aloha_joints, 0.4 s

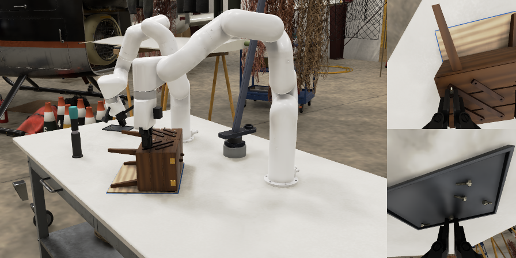R joints -35 15 -28 140 -34 34 132, 182 -719 32, -39 -17 -90, 27 -96 7, 8. L joints 50 6 -22 118 2 57 156, 489 101 187, 1 0 -100, -77 -63 0, 6. Camera 1191 1366 635, -56 -78 -27, -81 58 -2
[0.869, 0.101, -0.388, 2.052, 0.042, 0.995, 2.715, 0.07, -0.607, 0.259, -0.495, 2.435, -0.598, 0.590, 2.305, 0.09]

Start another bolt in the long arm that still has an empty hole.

[0.869, 0.102, -0.388, 2.053, 0.043, 0.993, 2.714, 0.00, -0.608, 0.262, -0.495, 2.435, -0.598, 0.587, 2.306, 0.00]
